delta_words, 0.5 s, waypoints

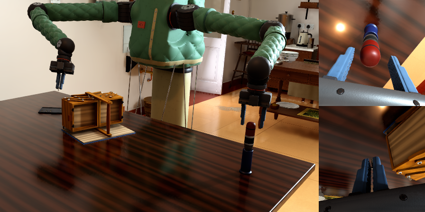R -471 438 1824, -7 90 -43, 100 7 -2, 6. L 371 429 1356, 0 100 0, 93 0 -38, 59. Camera 631, 1 27 96, 100 -5 0

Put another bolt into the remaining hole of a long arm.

R right 47 up 9 near 74 tipnear 14 tipright 4 close 5 L down 1
